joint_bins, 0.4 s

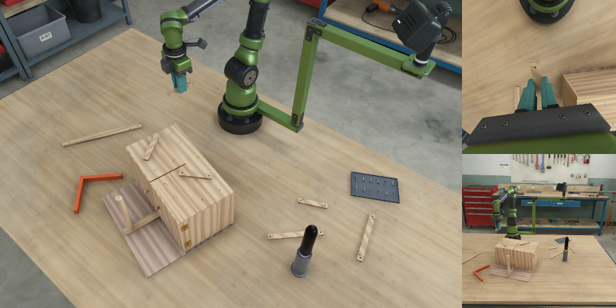R joints 10 -22 -15 131 -31 84 -32, 184 -104 977, -1 -1 -100, 22 97 -1, 14. Camera 813 622 1745, -50 -41 -76, -63 77 0

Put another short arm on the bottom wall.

103 160 155 98 142 128 134 1
